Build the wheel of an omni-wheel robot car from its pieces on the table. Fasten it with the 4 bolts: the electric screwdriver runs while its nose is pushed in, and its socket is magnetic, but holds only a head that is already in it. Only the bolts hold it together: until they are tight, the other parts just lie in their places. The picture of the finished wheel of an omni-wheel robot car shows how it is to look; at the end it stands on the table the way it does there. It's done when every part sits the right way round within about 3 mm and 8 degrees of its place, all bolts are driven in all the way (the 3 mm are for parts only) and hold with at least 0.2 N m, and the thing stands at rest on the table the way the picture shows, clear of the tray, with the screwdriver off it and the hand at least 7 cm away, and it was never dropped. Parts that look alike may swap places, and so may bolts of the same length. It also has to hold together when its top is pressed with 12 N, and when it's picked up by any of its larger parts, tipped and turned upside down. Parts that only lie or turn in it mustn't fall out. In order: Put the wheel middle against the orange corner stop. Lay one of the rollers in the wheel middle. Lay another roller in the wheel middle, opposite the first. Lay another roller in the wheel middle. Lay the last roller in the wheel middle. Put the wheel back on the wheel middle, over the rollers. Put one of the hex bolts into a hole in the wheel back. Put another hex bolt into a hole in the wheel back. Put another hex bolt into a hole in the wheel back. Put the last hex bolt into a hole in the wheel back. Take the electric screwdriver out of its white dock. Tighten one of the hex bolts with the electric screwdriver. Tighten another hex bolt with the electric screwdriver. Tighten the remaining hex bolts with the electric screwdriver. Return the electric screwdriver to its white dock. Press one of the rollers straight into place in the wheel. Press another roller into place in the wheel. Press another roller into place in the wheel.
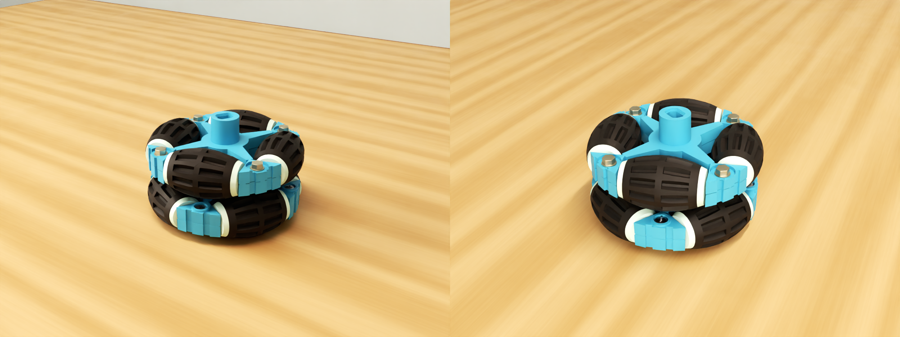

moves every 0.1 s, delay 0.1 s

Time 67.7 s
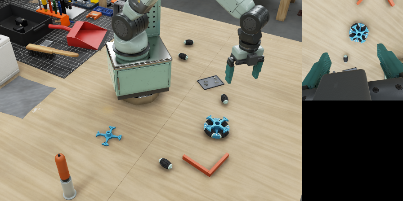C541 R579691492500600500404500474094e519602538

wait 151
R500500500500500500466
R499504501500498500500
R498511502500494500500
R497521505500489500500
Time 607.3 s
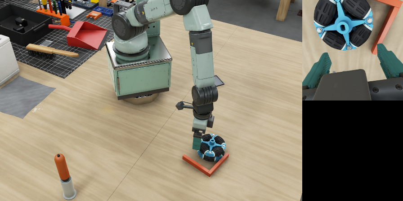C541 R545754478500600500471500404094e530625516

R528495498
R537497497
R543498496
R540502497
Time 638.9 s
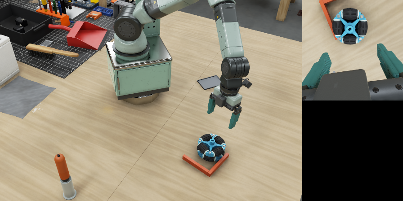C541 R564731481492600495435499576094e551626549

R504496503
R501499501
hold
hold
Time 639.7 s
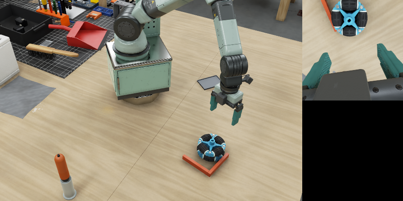C541 R567728483500600500435500576094e547622547

hold
hold
hold
hold
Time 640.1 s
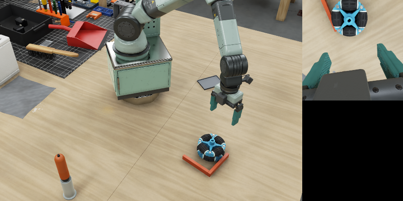C541 R567728483500600500435500576094e547622547

done
